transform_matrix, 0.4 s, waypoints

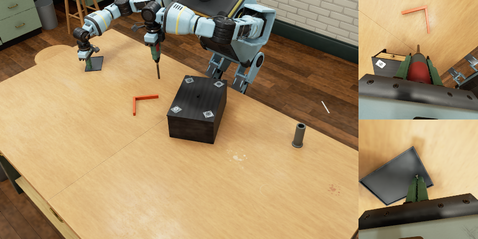R 572 -530 15, 0 0 -100, 85 53 0, 2. L 522 40 303, 0 1 -100, -90 -43 0, 36. Base. Camera 1449 1183 1210, -50 -55 -67, -70 71 -6
right matrix: -0.531 0.847 0.004 0.572 0.847 0.531 -0.001 -0.530 -0.003 0.003 -1.000 0.015; gripper: 0.002
left matrix: 0.427 -0.904 -0.001 0.522 -0.904 -0.427 0.007 0.040 -0.007 -0.002 -1.000 0.303; gripper: 0.036
base: 0.000 0.000 0.000

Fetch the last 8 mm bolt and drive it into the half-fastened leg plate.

right matrix: -0.533 0.846 0.002 0.572 0.846 0.533 0.000 -0.529 -0.001 0.001 -1.000 0.015; gripper: 0.000
left matrix: 0.429 -0.903 -0.001 0.523 -0.903 -0.429 0.007 0.040 -0.007 -0.002 -1.000 0.303; gripper: 0.001
